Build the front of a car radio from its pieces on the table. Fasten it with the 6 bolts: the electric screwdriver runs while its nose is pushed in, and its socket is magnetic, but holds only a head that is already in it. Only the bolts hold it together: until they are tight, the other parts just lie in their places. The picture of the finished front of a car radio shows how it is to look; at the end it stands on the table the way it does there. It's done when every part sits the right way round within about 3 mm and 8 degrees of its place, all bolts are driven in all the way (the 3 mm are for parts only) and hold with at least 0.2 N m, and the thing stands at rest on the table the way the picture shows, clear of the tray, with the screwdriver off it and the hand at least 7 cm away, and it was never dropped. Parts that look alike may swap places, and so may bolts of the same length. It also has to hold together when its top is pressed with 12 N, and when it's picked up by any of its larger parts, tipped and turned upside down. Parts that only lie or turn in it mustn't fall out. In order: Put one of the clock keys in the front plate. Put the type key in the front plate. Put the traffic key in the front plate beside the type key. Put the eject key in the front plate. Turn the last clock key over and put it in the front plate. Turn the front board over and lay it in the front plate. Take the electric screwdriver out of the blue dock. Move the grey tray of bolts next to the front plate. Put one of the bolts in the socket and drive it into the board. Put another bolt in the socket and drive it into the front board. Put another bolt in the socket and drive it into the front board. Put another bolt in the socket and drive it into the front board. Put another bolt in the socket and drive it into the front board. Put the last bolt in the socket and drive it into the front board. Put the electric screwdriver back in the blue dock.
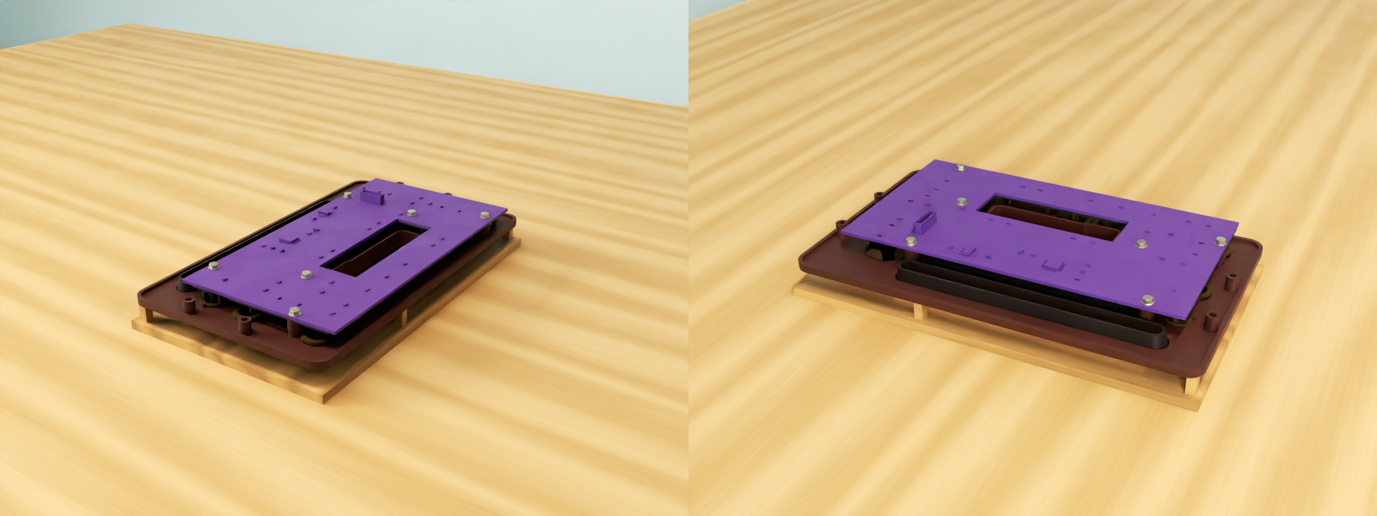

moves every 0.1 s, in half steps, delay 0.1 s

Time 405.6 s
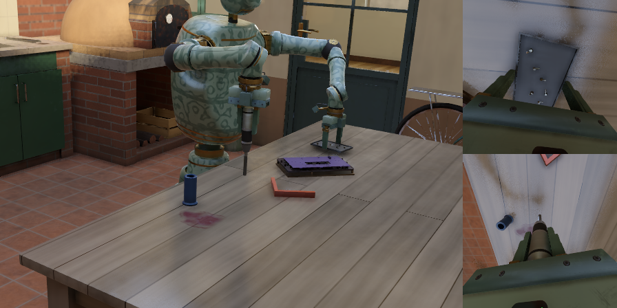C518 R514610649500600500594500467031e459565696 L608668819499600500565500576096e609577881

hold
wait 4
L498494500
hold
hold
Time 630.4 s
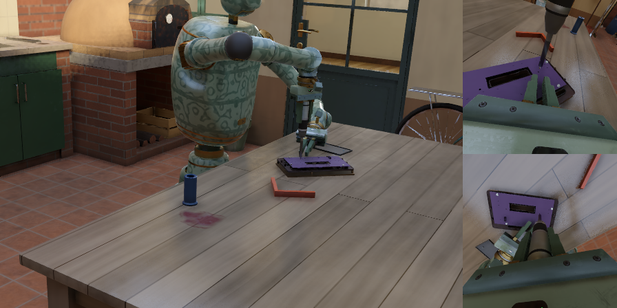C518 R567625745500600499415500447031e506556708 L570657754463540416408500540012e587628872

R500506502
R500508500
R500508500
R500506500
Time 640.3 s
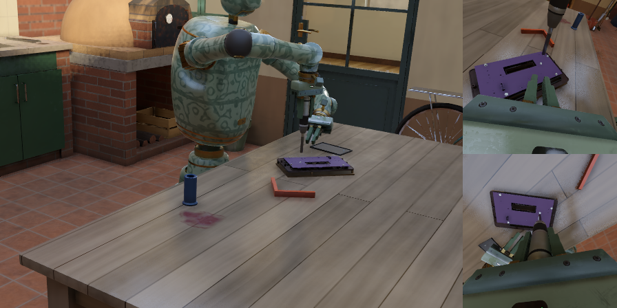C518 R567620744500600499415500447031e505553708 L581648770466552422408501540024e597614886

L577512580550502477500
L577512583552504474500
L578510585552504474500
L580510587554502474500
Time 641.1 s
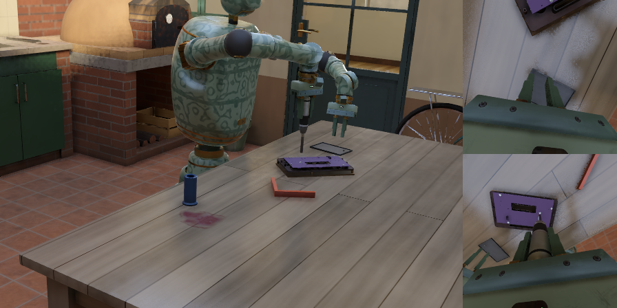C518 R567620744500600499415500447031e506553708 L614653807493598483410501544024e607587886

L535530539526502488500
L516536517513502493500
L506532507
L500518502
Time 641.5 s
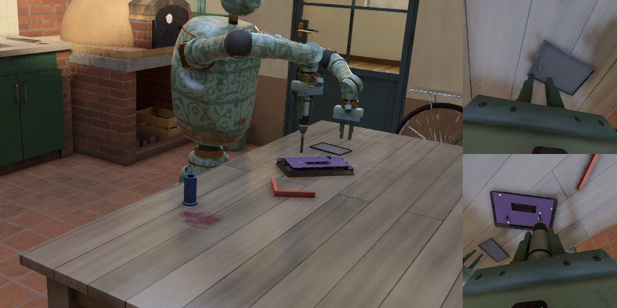C518 R567620744500600499415500447031e506553708 L621659814500600499411500545024e608587884

R498496502 L498508500
hold
hold
hold
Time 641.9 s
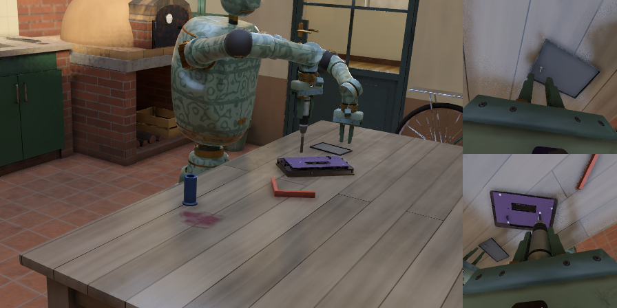C518 R567620745500600499415500447031e506553708 L621662814500600499411501546024e607588883

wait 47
L498500500500500500497
L498502498
L497506495500500500497
L494512491
L494516491500500500497
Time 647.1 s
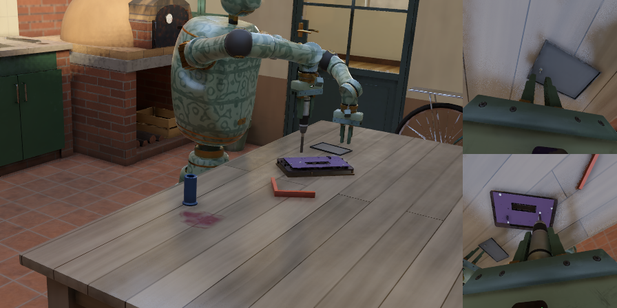C518 R567620745500600499415500447031e506553708 L621663813500600499411500546018e607589882

L494516493
L494514493500500500497
L497512497
L500508500500500500497
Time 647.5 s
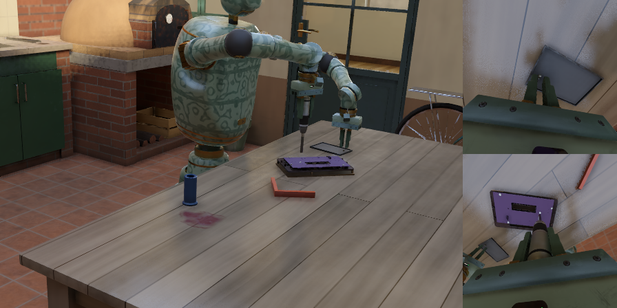C518 R567620745500600499415500447031e506553708 L620667811500600500411500546012e607591880

L500504502
L498500500500500500497
L498500500
hold
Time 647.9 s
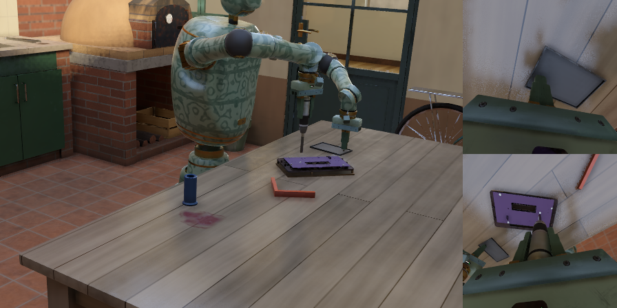C518 R567620745500600499415500447031e506553708 L620668811500600500411500546000e607592880

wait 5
L500500500
hold
L500502502
L500504502
hold
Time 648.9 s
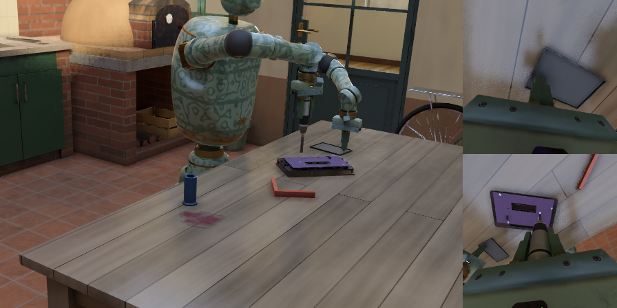C518 R567620745500600499415500447031e506553708 L620668811500600500411500546000e607592880

L498502500
L498498500
hold
hold
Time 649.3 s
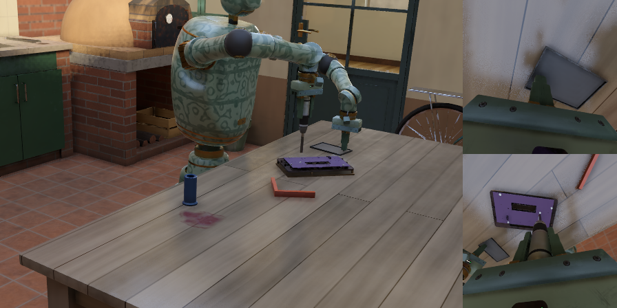C518 R567620745500600499415500447031e506553708 L620669811500600500411500546000e607592880

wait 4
L498500500
L494500501
L492500500
L492502502
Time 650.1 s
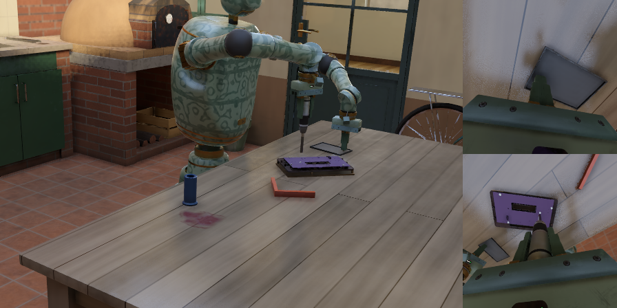C518 R567620745500600499415500447031e506553708 L619669811500600500411500546000e607592880

L492502502
L492500502
L492500502
L494500501
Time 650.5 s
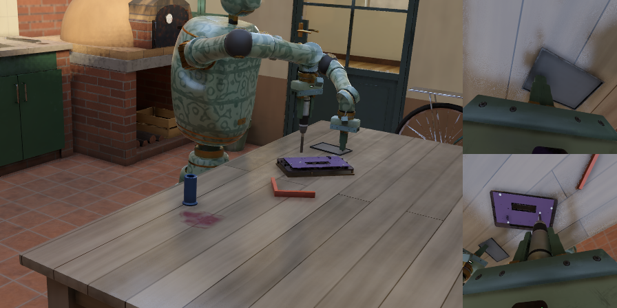C518 R567620745500600499415500447031e506553708 L618669811500600500411500546000e607592880

L492500500
L492500500
hold
hold
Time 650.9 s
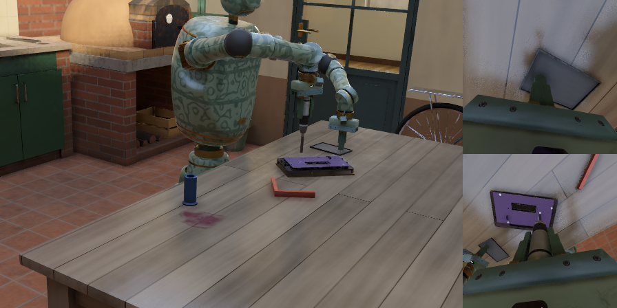C518 R567620745500600499415500447031e506553708 L617669811500600500411500546000e607592880

hold
hold
hold
hold
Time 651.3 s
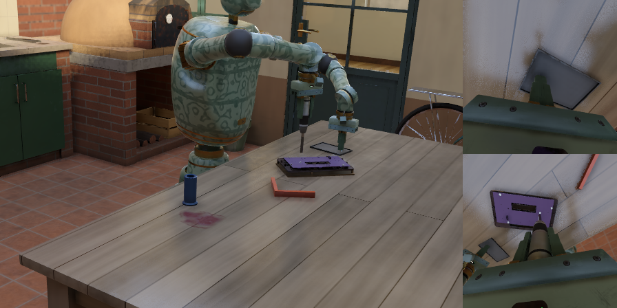C518 R567620745500600499415500447031e506553708 L617669811500600500411500546000e607592880

hold
hold
L498498502
L498494502
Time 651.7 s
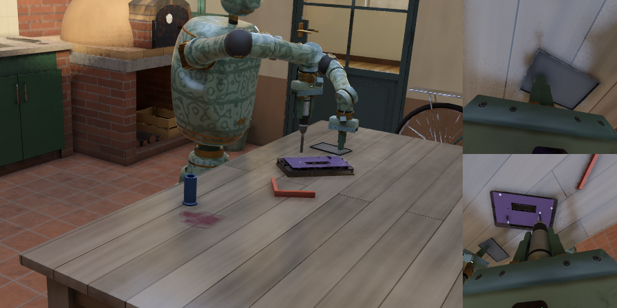C518 R567620745500600499415500447031e506553708 L617669811500600500411500546000e607592880

L503488505500502498500
L506484511500504498512
L505486513500504500500
L504490509500504500500
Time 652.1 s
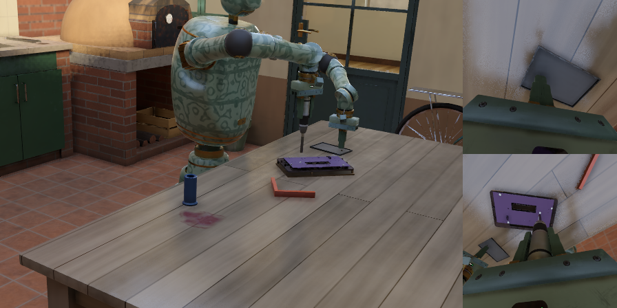C518 R567620745500600499415500447031e506553708 L617666813501600500412501547012e607591882

L503496505
hold
hold
hold
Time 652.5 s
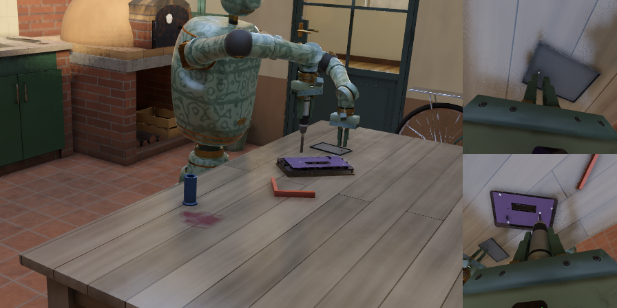C518 R567620745500600499415500447031e506553708 L618666814500600500412501548012e607590883

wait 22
L498498500500500500503
L500504502500496500500
L505510503500490500500
L506514501500488500497
L504514501498488500500
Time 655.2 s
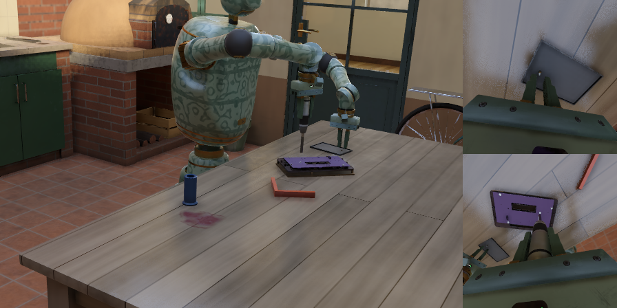C518 R567620745500600499415500447031e506553708 L619667814500600500410500544015e607591883

L502512502
L498508500500498500500
L498504498
hold
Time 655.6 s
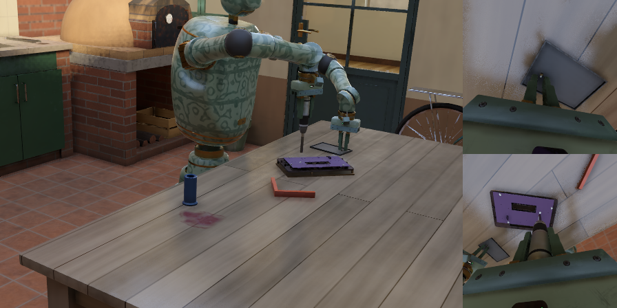C518 R567620745500600499415500447031e506553708 L619670814500600499408500540012e606593882

L500500500500500500503
hold
L498500500500500500497
hold
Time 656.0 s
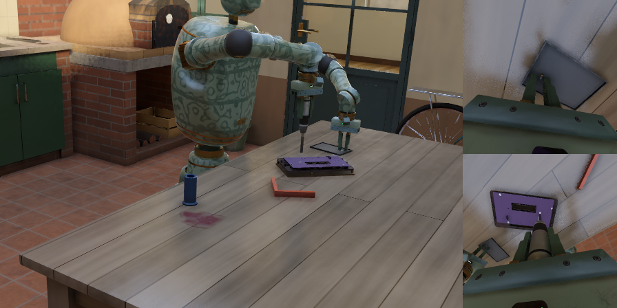C518 R567620745500600499415500447031e506553708 L619670814500600500408500540015e606593882

hold
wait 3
L500498502500500500503
hold
L498498500500500500497
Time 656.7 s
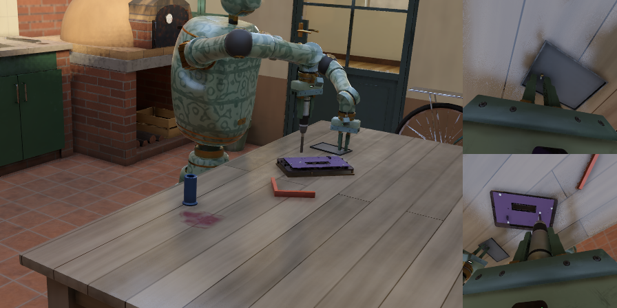C518 R567620745500600499415500447031e506553708 L619670814500600500408500540015e606593882

hold
hold
hold
L500498500500500500488
hold
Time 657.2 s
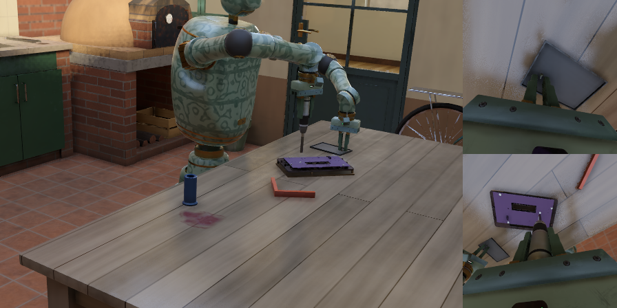C518 R567620745500600499415500447031e506553708 L619670814500600500408500540002e606593882

hold
hold
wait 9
R500490502 L498496502
R501484506500504500500 L498490502
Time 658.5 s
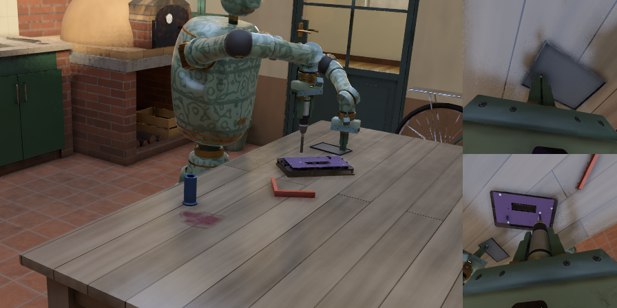C518 R567620745500600499415500447031e506553709 L619670814500600500408500540002e606593882

R506478517500510500500 L498476500
R513476530500518500500 L496462499498500500500
R518474547500530500500 L489454496491500504500
R523472560500538500500 L481450488481500508500
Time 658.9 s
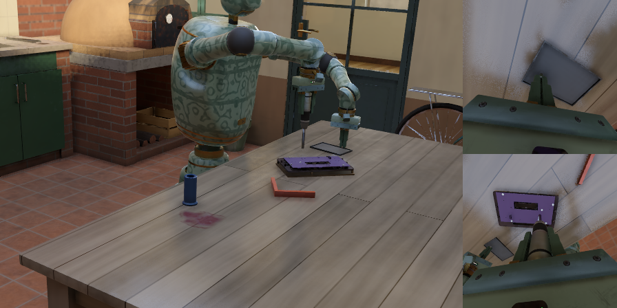C518 R569616748500600499411500453031e508552711 L619665814500600499408500540002e607590883

R527478570500542498500 L471456478470500515500
R529484576500548498500 L459464470459500519500
R532488579500550500500 L451474464448500524500
R532486581500548500500 L446480459440500527500
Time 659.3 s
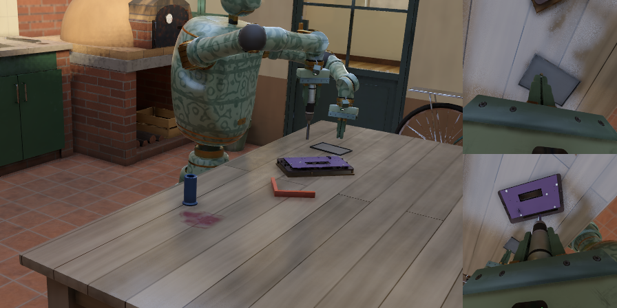C518 R575612763500600499401500485031e518550719 L613656809490597478408500540002e605591892

R530486571500544498500 L442482457437500530500e470540558
R525486558502536498500 L440480460437500528500
R518490543502526498500 L440478460435500529500
R513492532500516500500 L442476461437500530500
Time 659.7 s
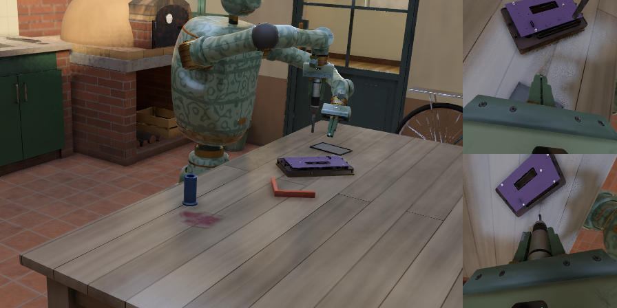C518 R582609780500600499402500521031e529550732 L599651799471569434409500541002e597602906

R508494519500508500500 L446478460442498527500
L451484462450498523500
R500496500 L459492464461498517500
L470498468472498512500
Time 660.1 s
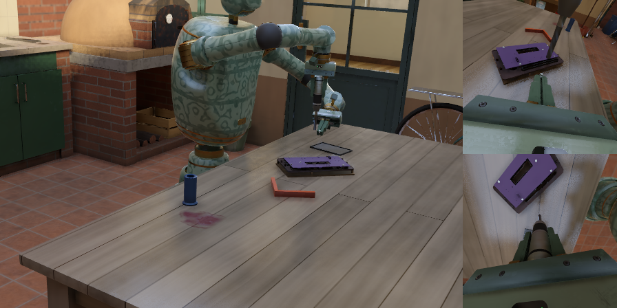C518 R583609784500600499403500526031e530550734 L588647791462531413408499540002e588617906

R498496502 L478504472485498507500
L485506479494500501500
L491504486
L494502493500500500500
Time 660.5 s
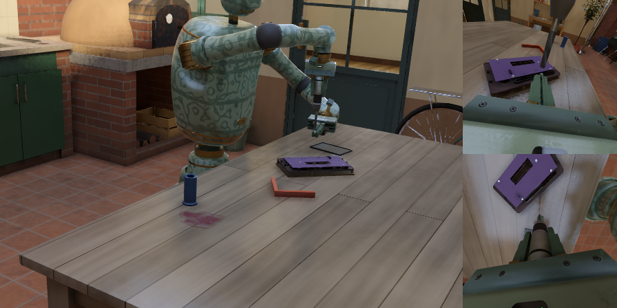C518 R583608784500600499403500526031e530550735 L584647785461521410408500540002e586622902

L498500498
hold
hold
R498498500500502500500
hold
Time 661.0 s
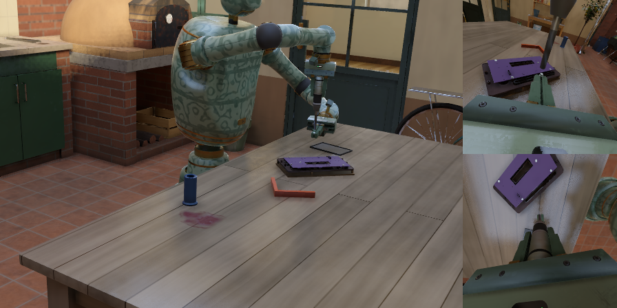C518 R583609784500600499403500526031e530550735 L584648784461521410408500540002e586622902

hold
R500496500
hold
hold
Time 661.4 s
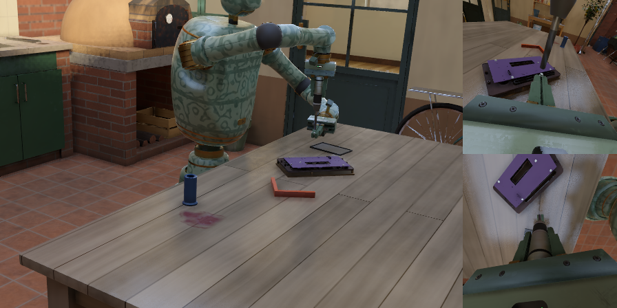C518 R583608784500600499404500527031e530550735 L584648784461521410408500540002e586622902

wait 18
L500496498
L500494498
L500492498
L500488498
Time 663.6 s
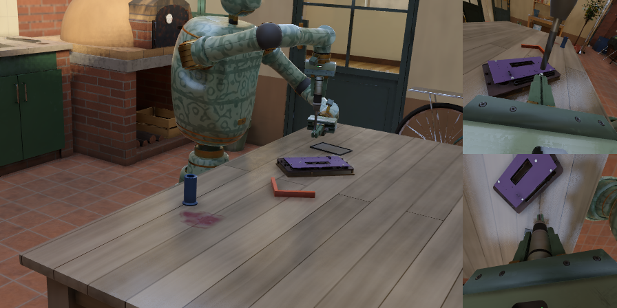C518 R583608784500600499404500527031e530550735 L584647784461521410408500540002e586622902

L497486497
R498498500500498500500 L498490498
R498498500500486500500 L498494498
R498496500500466500500 L498494498
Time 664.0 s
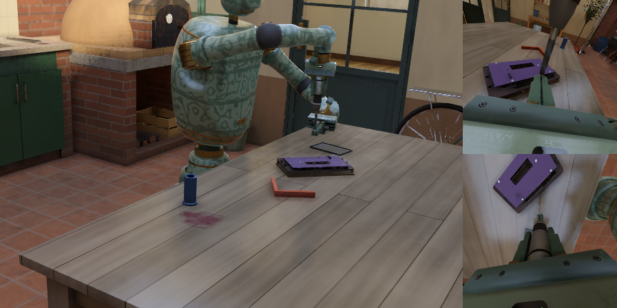C518 R583609784500600499403500526031e530550735 L584645784461521410408500540002e587621902

R498496500500446500500
R498498500500428500500
R498498500500420500500
R498498500500418500500 L500496500
